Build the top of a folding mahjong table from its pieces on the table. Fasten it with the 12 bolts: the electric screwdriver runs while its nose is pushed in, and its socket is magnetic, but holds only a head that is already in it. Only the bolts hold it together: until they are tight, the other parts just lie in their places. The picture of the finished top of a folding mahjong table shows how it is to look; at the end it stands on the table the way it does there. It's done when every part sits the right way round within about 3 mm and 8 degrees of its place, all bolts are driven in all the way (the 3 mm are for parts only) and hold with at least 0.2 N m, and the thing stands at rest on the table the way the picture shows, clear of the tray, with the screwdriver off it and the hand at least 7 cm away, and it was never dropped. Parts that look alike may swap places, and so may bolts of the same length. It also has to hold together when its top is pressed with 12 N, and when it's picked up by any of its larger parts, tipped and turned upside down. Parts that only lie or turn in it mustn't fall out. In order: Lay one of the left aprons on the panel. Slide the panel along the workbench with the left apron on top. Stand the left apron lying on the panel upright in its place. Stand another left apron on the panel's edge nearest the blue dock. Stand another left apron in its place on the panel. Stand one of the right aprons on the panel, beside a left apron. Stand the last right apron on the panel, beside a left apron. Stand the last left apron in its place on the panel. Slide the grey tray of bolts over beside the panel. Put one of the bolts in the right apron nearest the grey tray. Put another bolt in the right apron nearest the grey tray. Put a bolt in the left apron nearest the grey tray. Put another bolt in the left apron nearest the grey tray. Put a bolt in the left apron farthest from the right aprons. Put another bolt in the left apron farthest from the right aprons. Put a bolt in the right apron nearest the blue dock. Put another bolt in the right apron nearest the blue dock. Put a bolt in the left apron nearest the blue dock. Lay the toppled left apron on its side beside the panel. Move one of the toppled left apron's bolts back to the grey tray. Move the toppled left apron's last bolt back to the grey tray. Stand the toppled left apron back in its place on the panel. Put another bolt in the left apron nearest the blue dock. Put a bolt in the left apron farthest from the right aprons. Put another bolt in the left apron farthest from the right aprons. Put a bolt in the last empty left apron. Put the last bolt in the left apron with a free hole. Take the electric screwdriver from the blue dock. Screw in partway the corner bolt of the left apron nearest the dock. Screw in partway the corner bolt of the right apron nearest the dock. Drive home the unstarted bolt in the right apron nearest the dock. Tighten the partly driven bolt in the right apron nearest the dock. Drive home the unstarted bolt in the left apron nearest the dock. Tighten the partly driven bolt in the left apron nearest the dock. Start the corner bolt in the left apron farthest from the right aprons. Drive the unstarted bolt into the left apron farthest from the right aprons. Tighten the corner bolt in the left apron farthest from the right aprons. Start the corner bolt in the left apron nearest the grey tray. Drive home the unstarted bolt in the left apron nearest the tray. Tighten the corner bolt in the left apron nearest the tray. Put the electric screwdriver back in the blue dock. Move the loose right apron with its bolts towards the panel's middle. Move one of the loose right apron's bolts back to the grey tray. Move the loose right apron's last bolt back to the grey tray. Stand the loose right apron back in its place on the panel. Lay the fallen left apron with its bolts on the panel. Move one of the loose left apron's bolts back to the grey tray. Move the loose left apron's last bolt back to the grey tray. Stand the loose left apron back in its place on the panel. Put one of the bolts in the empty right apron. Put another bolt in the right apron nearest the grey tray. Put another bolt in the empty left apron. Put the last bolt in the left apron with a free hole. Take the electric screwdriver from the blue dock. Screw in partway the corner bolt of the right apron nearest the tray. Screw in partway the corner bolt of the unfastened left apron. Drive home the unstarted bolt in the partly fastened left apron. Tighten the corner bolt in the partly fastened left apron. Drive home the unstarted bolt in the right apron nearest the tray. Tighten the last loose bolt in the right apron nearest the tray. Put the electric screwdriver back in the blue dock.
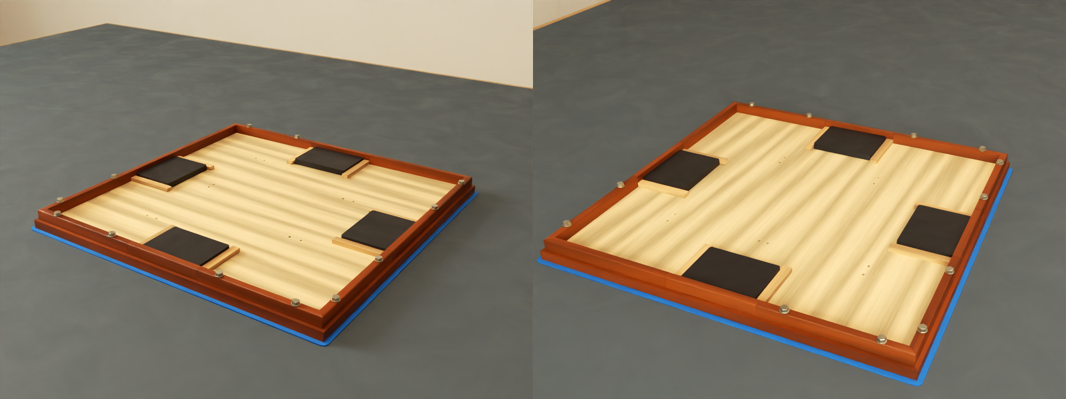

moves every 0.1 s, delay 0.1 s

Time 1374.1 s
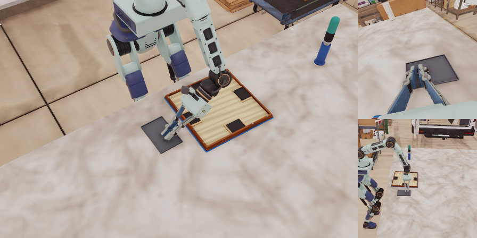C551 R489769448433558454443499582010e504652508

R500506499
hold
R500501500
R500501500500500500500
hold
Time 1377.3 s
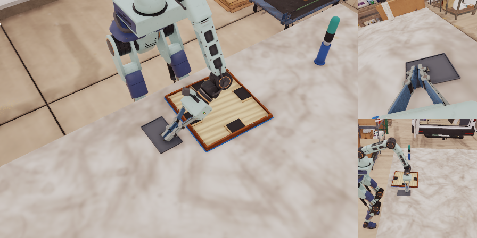C551 R489769448433558454443499582006e504651508

R503483511505493494500
R504483518509489490500e472457514
R508484527513483486500
R511487533517479483500
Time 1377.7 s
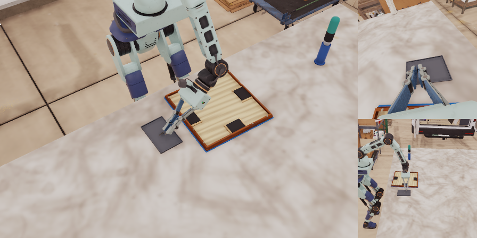C551 R490763452443567452435499576006e497639512

R513490537521477483500
R512492537523476485500
R512494536523477487500
R511495533523478489500e451491508
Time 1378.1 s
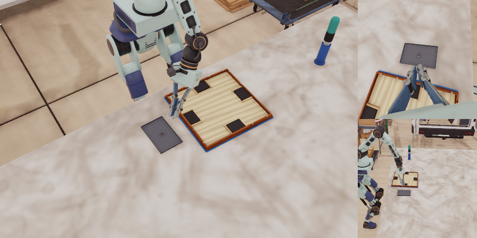C551 R495758470480591464411498546006e474617525

R511497533524478492500
R511498534525478493500
R512499537527477495500
R513499538528476496500e462534474
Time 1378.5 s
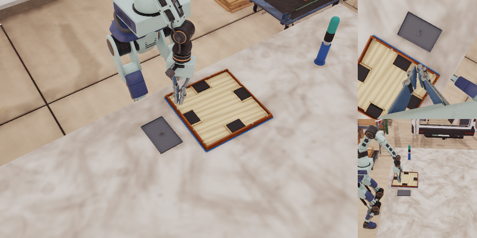C551 R500756485497600495401498514006e454622522

R513500538529476499500
R511503537528477501500
R510508532524480503500
R508512526519484504500
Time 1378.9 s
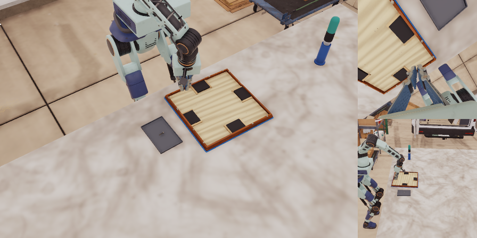C551 R505757501492594533402499479006e451637509

R505513517511490503500
R502514509505495501500
R500511503502498500500
R500508500
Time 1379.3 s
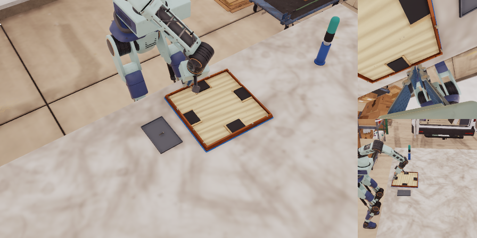C551 R506762507484588544406500466006e456646503

hold
R500501500
hold
hold
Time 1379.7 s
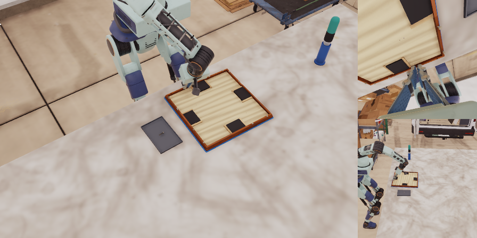C551 R506764507484588544406500465006e456646503

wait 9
R500501500
R500503500
R500504500
R500504500
hold
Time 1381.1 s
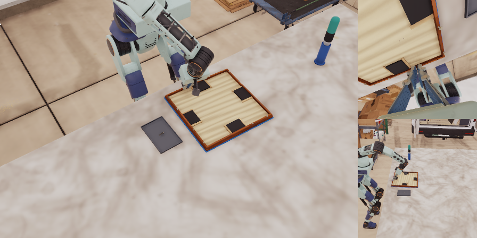C551 R506765507484588545406500465006e456647503

R500502500
R500502500
R500502500
R500503500
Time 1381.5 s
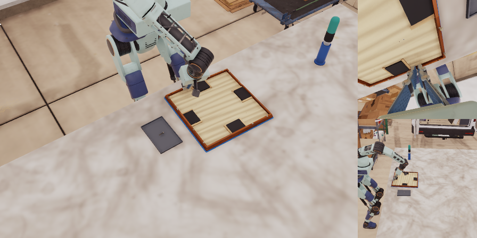C551 R506766507484588545406500465006e456648502

R500504500
R500503501
R501501501
hold
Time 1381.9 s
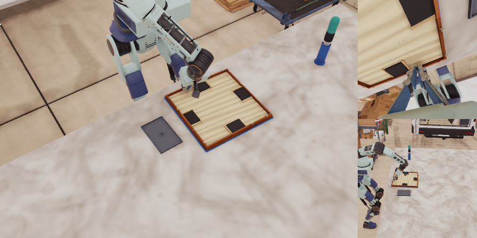C551 R506767507484588545406500465006e456648502

hold
hold
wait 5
R500500500500500500504
hold
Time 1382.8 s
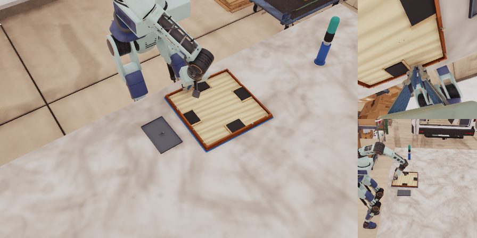C551 R506767507484588544406500465007e456648502

hold
hold
hold
hold
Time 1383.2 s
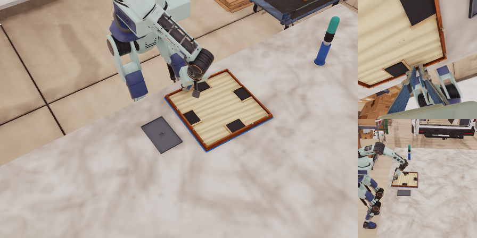C551 R506767507484588544406500465010e456648502

hold
hold
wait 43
R500498500
R500496500
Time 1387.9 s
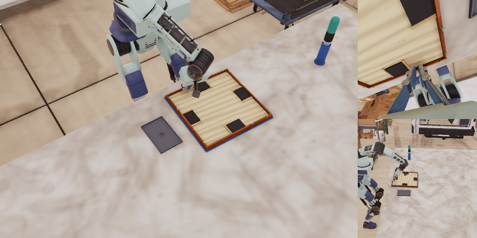C551 R506767507484588544406500465010e456648502

R499492499499501500500
R498487497498502500504
R496485491493506498500
R494485483487512496500
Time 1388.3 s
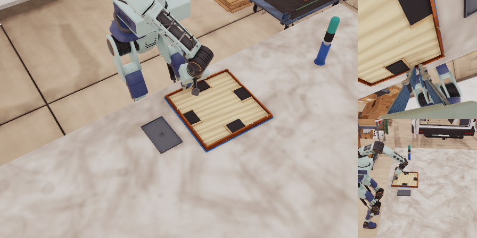C551 R506764506484589543406500467011e455645504

R491488476481517496500
R488493470477521497500
R487497467474524499500
R487498467473524501503
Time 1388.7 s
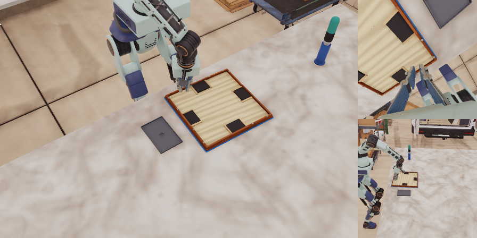C551 R502759495498599516400499495014e450626518

R487499468474522503500
R488500471476520504500e544478519
R488500472478520506500
R488501472479520508500
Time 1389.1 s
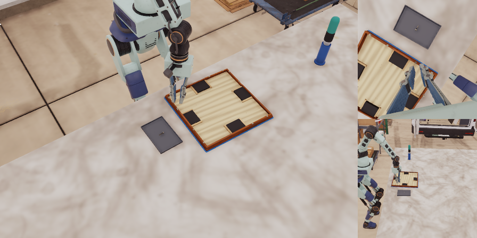C551 R496759481493598480404499528018e468616527

R489501472479520510504
R487503470478521513500
R485504466477523515500
R485507466478523517500
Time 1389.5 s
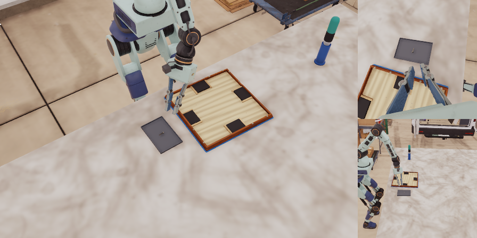C551 R491760471473587459415499553022e482619525

R486510469481521518500
R489512476485517516500
R492514483489513513506
R495512491494508508500e515532487
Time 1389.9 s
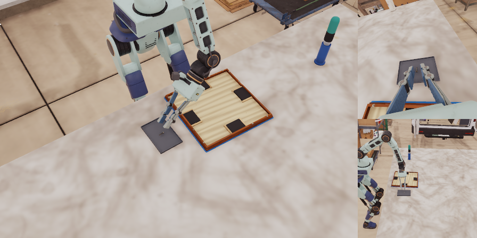C551 R485764457439563452438499578021e502642512

R498509496
R499504499499500501496
hold
hold
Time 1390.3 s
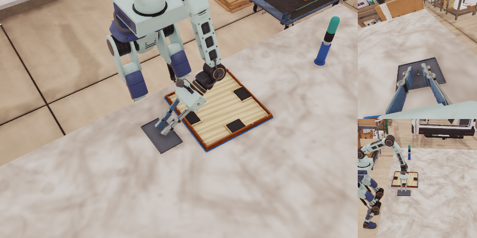C551 R484767455433558453442499581027e503647511

hold
hold
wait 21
R500501500500501500493
R501503499500502500500
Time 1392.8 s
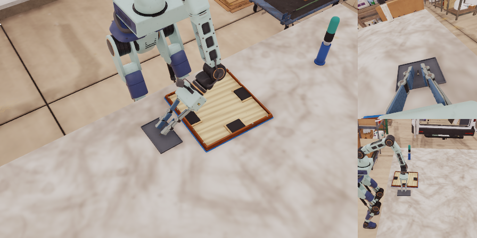C551 R484768455433558453442499581021e503647510

R502505499500503500489
R502506499500504500500
R501506500500503500500
R501505500
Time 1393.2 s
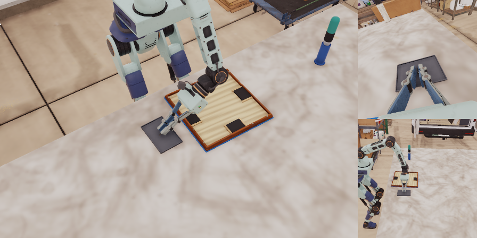C551 R485770455431558456446499584010e504650509

R500504500
hold
hold
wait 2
R500501500500501500495
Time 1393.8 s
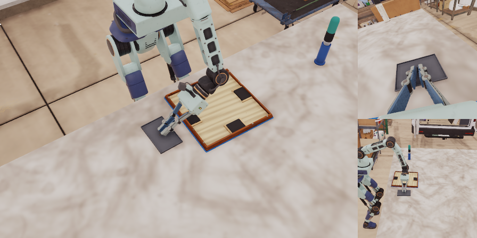C551 R485771455431557456446499584010e505651509

R500501500500501500495
R500501500500500500495
hold
hold
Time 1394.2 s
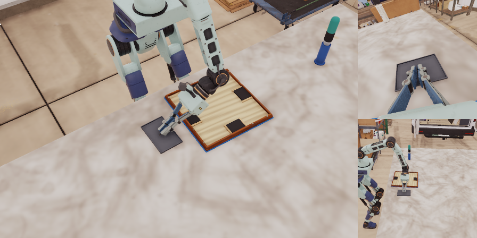C551 R485771455431557456446500584006e505651509

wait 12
R500499500
R500497500
R500492500500501499500
R500488500501502499500
R502486502502508498500
